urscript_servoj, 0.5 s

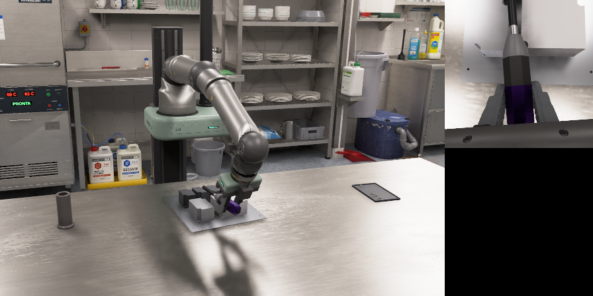R joints 2 80 10 37 -14 91 -6, 656 -2 75, -46 -10 -88, -20 98 0, 31. Torso joints 584. Base. Camera 1754 -410 595, -90 32 -29, 33 95 2
servoj([0.0277, 1.3994, 0.1746, 0.6510, -0.2422, 1.5865, -0.0968])
rq_move(184)
set_torso([0.584])
set_base([0.000, 0.000, 0.0000])

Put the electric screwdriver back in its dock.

servoj([0.0279, 1.3628, 0.1750, 0.6700, -0.2388, 1.6079, -0.0960])
rq_move(207)
